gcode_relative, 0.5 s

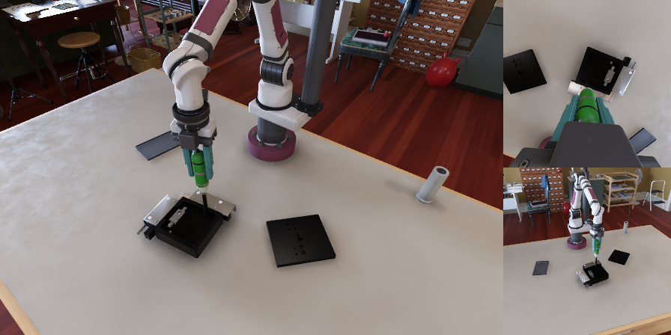R 383 53 196, 0 -1 -100, 43 -90 0, 31. Camera 693 424 652, -59 -43 -68, -60 80 1

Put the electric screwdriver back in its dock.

G91 G1 X-14.2 Y55.3 Z23.2 A-0.1 B-0.1 C12.9 S0.0
